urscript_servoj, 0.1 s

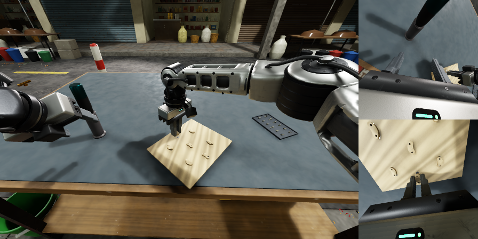R joints 98 0 -104 62 -76 81 -169, 503 34 33, 0 0 -100, -75 66 0, 13. L joints 81 84 -64 144 -114 81 -88, 392 286 143, 66 3 -75, 41 -85 32, 70. Torso joints 249. Base. Camera 127 4 376, 79 4 -61, 5 -100 0
servoj([1.7175, -0.0019, -1.8232, 1.0874, -1.3195, 1.4210, -2.9411]) # right
rq_move(225) # right
servoj([1.4079, 1.4672, -1.1208, 2.5110, -1.9865, 1.4164, -1.5322]) # left
rq_move(92) # left
set_torso([0.249])
set_base([0.000, 0.000, 0.0000])

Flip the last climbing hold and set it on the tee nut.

servoj([1.7140, -0.0021, -1.8249, 1.0872, -1.3216, 1.4179, -2.9408]) # right
rq_move(255) # right
set_base([0.000, 0.000, -0.0001])
